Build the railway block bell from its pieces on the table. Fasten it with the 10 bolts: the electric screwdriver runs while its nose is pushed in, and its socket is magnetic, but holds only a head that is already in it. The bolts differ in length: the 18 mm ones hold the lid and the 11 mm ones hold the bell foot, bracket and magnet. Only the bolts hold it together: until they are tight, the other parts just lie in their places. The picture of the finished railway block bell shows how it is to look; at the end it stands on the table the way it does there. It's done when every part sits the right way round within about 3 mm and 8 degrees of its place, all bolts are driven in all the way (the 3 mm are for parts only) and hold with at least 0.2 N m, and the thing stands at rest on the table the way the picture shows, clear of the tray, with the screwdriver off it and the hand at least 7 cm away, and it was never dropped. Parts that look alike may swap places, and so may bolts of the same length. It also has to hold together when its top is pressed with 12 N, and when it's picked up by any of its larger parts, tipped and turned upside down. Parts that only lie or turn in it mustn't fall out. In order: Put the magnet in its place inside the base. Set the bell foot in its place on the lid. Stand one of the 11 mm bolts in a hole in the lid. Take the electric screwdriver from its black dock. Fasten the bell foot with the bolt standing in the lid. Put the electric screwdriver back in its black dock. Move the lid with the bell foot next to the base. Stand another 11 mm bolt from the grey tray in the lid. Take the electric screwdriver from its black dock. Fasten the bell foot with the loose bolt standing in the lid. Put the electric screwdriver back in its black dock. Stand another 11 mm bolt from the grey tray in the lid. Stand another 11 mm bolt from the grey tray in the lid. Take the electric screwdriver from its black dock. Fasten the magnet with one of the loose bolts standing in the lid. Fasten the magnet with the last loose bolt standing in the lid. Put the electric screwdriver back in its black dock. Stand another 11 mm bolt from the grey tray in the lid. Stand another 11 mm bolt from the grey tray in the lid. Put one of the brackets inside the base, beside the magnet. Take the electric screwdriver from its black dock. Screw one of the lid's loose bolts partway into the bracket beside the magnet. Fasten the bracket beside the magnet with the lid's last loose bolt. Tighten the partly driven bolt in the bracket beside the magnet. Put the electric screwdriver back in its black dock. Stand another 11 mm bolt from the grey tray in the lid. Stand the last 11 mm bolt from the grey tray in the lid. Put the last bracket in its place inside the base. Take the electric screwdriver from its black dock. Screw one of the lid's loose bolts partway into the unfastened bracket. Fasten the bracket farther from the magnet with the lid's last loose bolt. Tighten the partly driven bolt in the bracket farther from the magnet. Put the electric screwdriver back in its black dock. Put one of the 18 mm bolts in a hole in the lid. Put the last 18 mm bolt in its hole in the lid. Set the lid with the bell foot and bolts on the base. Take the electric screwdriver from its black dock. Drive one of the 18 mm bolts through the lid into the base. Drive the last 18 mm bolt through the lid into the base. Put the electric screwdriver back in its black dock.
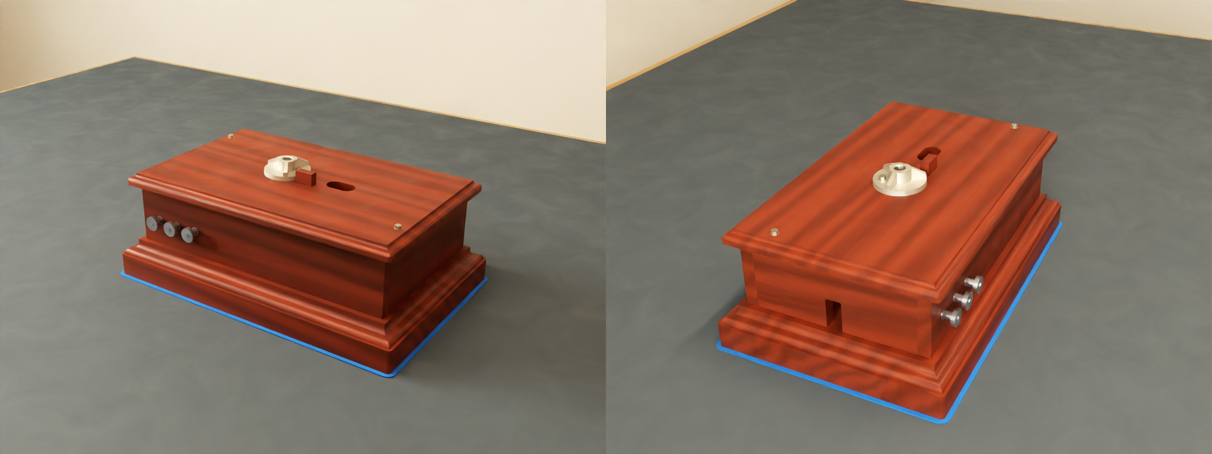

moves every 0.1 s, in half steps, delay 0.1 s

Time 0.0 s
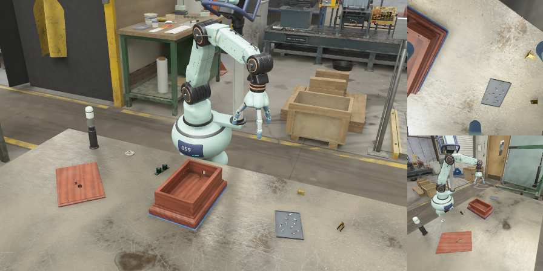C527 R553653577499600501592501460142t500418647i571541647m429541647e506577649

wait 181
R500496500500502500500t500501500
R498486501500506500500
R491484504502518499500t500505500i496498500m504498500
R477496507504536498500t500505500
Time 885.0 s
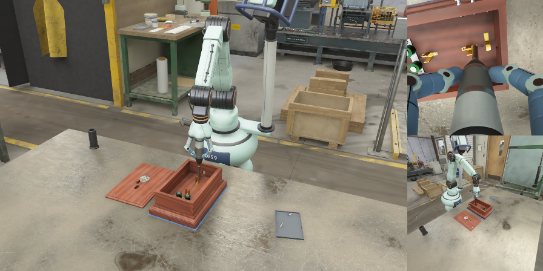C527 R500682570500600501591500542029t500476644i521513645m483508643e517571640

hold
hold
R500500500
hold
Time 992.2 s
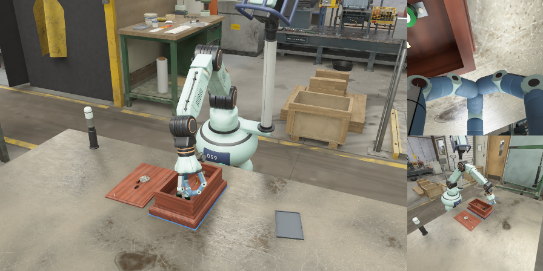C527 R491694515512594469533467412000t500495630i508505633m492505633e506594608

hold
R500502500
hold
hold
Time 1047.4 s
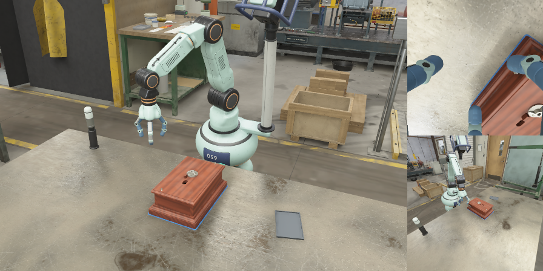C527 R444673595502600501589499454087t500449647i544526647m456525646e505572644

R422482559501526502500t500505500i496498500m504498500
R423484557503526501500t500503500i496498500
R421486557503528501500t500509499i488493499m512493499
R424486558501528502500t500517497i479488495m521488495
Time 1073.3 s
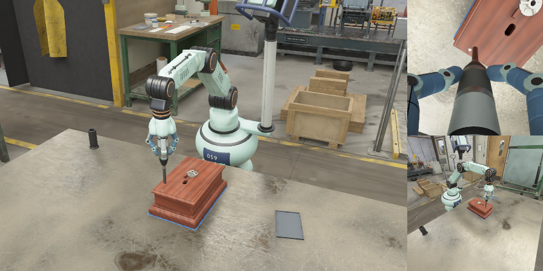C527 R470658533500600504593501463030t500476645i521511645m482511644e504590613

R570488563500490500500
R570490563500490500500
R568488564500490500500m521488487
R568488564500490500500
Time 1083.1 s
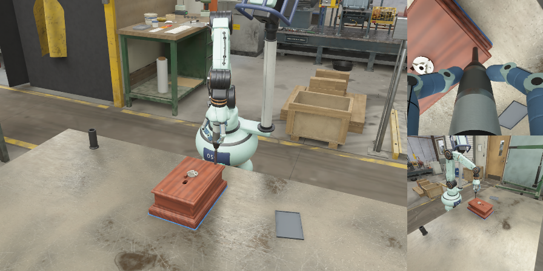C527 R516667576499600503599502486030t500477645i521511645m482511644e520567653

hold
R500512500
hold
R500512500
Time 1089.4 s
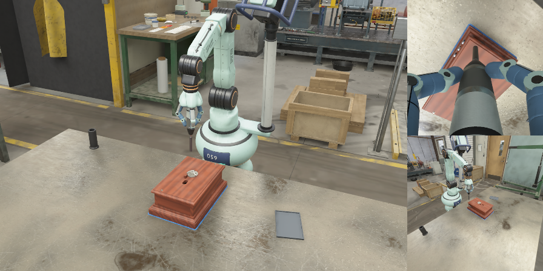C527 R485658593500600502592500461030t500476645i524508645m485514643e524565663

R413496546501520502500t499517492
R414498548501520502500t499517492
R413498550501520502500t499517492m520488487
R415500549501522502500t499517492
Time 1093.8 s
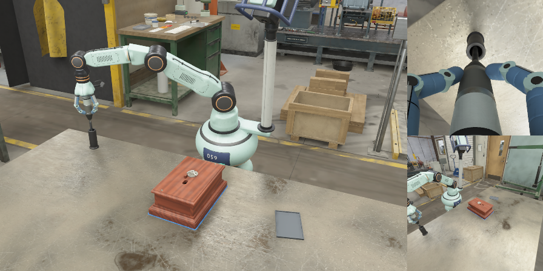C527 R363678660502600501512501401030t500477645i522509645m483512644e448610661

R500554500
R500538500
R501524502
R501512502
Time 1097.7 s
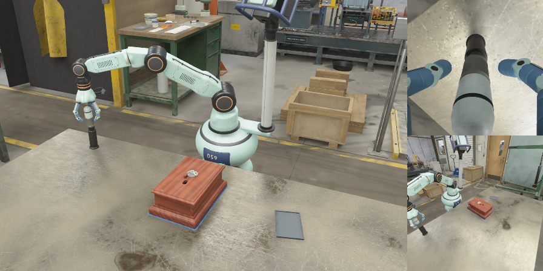C527 R363679660502600501512501401062t500461646i534519647m466519646e449609661

R501418502
R500428500
R500442500
R500456500
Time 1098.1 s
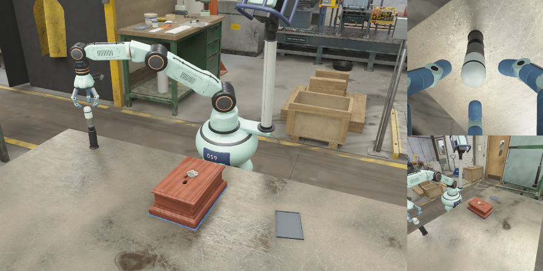C527 R363662660502600501512501401062t500461646i534519647m466519646e448609663

R500474500
R500492500
hold
hold
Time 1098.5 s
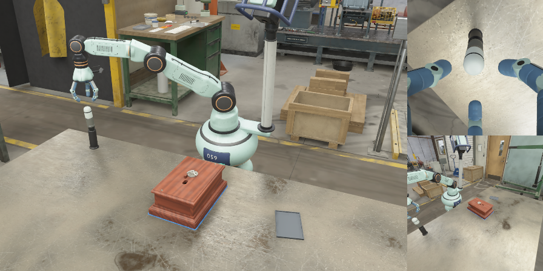C527 R363657660502600501511501401062t500461646i534519647m466519646e447611663

hold
hold
hold
hold
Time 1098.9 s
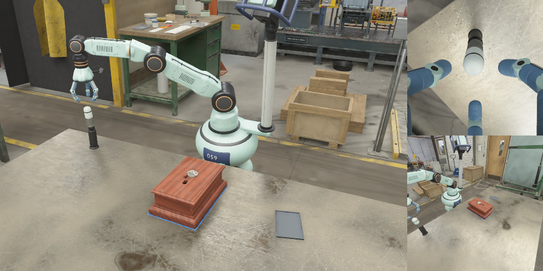C527 R363657660502600501512501401062t500461646i534519647m466519646e447611663

hold
hold
hold
hold
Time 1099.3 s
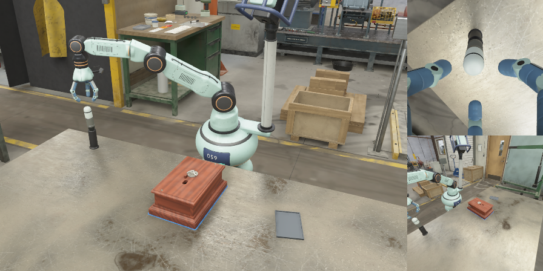C527 R363657660502600501512501401062t500461646i534519647m466519646e447611663

done
